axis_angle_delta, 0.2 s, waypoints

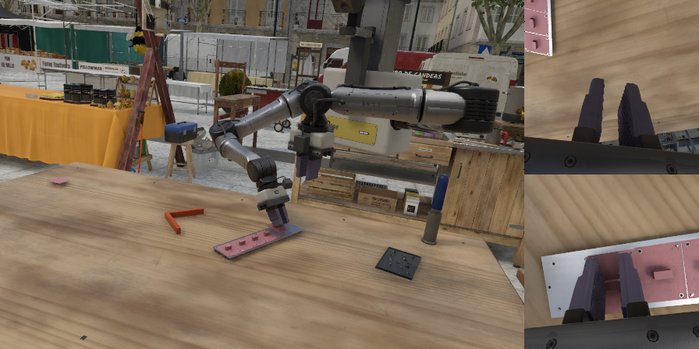R 430 17 49, -1 58 -82, 100 2 0, 17. L 545 184 266, 0 0 -100, -5 100 0, 18. Base. Camera 1230 707 501, -68 -67 -28, -72 69 9

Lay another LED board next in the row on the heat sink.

right position: -0.1 0.1 -1.1; gripper: 0.0
left position: -0.1 0.0 0.1; rotation: 0.55 -0.55 -0.63 0.4
base: 0.0 0.0 0.0
